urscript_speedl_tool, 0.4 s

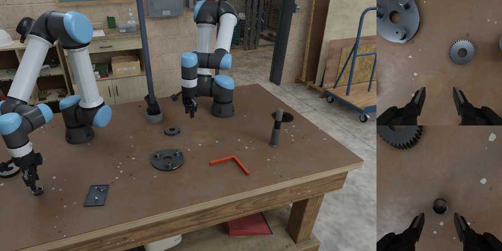R -629 759 818, 1 100 1, -35 0 94, 56. L -2 675 1228, 0 100 -1, -42 0 91, 52. Camera 825, -1 52 85, 100 1 0

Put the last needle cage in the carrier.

speedl(in_tool([0.007, 0.003, 0.022, -0.01, 0.00, 0.09]), a=5) # right
rq_move(87) # right
speedl(in_tool([0.000, 0.000, 0.000, 0.00, 0.00, 0.00]), a=5) # left
rq_move(99) # left
